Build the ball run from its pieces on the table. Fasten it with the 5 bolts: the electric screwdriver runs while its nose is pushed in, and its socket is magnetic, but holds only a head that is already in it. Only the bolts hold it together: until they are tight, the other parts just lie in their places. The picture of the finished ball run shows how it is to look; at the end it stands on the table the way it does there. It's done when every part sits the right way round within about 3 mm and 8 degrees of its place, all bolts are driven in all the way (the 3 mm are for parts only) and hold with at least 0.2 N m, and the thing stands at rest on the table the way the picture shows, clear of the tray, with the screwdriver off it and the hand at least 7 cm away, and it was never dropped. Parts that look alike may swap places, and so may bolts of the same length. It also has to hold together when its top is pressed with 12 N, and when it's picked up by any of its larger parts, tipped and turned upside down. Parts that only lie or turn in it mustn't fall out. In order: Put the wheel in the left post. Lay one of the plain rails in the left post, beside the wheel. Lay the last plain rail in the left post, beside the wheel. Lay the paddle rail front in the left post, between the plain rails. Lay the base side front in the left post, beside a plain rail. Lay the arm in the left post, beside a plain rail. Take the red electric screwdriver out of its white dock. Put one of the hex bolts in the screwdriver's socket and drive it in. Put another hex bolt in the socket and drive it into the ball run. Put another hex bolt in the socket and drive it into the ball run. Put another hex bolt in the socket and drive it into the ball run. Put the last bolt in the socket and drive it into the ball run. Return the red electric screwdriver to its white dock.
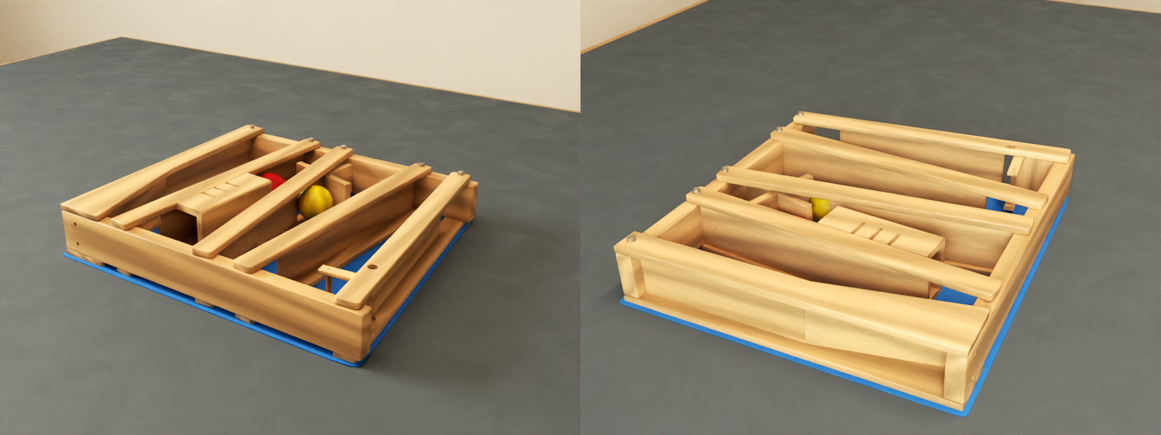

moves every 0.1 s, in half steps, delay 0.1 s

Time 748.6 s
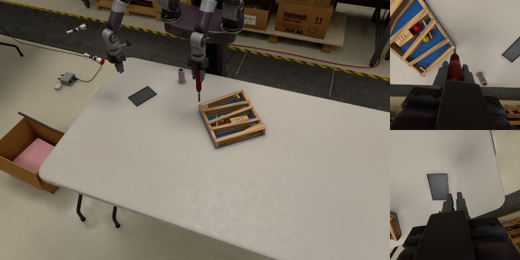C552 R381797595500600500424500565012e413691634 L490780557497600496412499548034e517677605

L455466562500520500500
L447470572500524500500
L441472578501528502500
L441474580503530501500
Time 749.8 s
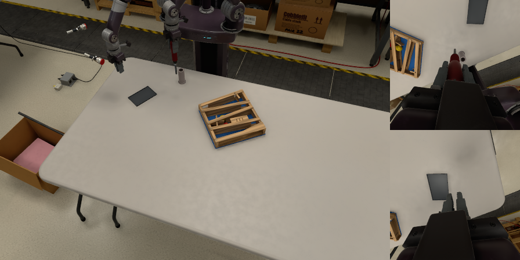C552 R381797595500600500424500565012e413691633 L458765598496600498449500586034e510669629

hold
hold
L502498503
hold
hold
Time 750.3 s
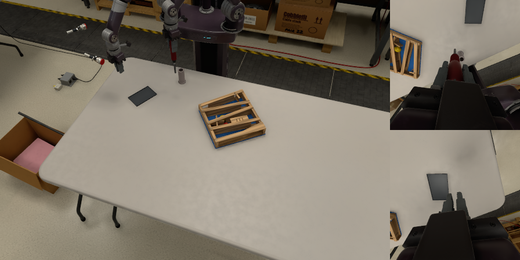C552 R381797595500600500424500565012e413691633 L457765599496600498449499586034e510669629

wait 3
B496500500
B483500500
B468500500
B460500500
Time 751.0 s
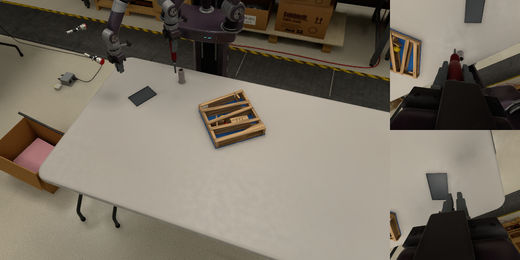C552 R382798598501600501424500565012e416691641 L458766602496600499449499586034e512669636

B460500500
B469500500
L499500488502500499500 B485500500
L497502485
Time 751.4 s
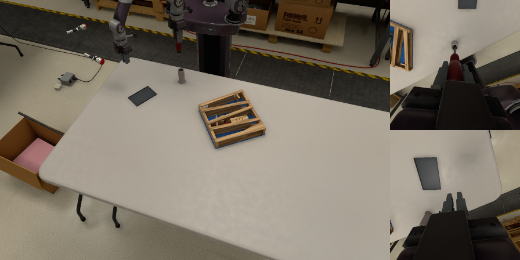C552 R388796616500600499424501565012e420692652 L464765620495600497450500586034e516669648

hold
hold
hold
hold
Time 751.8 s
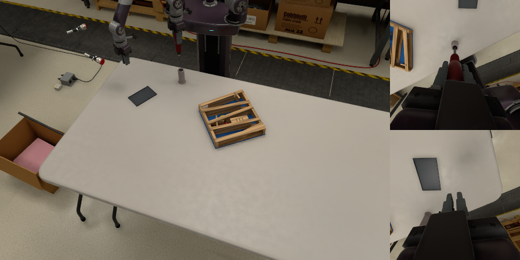C552 R387797613501600501424500565012e420691652 L463766617496600499450499586034e516669648

hold
hold
hold
hold
